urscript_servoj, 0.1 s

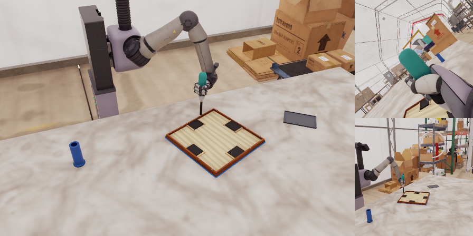R joints 132 16 -20 113 102 98 72, 280 -484 186, -3 -99 11, -99 4 9, 0, tips 31 50 88, 16 28 64, 4 26 63, -7 23 59. Torso joints 643. Base. Camera -232 -1495 914, 28 74 -61, 94 -35 0
servoj([2.3016, 0.2734, -0.3575, 1.9687, 1.7780, 1.7036, 1.2494])
rq_move(255)
set_thumb([0.031, 0.050, 0.088])
set_index([0.016, 0.028, 0.064])
set_middle([0.004, 0.026, 0.063])
set_ring([-0.007, 0.023, 0.059])
set_torso([0.643])
set_base([0.000, 0.000, 0.0000])

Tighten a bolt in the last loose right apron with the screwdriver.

servoj([2.3060, 0.2676, -0.3571, 1.9710, 1.7782, 1.7075, 1.2423])
set_thumb([0.029, 0.061, 0.081])
set_index([0.016, 0.036, 0.042])
set_middle([0.005, 0.040, 0.047])
set_ring([-0.009, 0.035, 0.042])
